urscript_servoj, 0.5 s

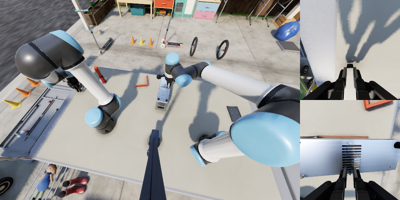R joints 34 5 109 117 98 126, 424 -51 196, 13 -9 -99, 99 -3 13, 14. L joints -63 19 116 123 105 -51, 335 802 39, -33 -7 -94, 17 -98 1, 15. Camera -95 12 846, 48 9 -87, 18 -98 0
servoj([0.5982, 0.0841, 1.9052, 2.0496, 1.7132, 2.1972]) # right
rq_move(213) # right
servoj([-1.0989, 0.3394, 2.0177, 2.1426, 1.8397, -0.8957]) # left
rq_move(209) # left

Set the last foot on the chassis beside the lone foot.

servoj([-1.2704, 0.2164, 2.2393, 2.4741, 1.5426, -1.0970]) # left
rq_move(255) # left
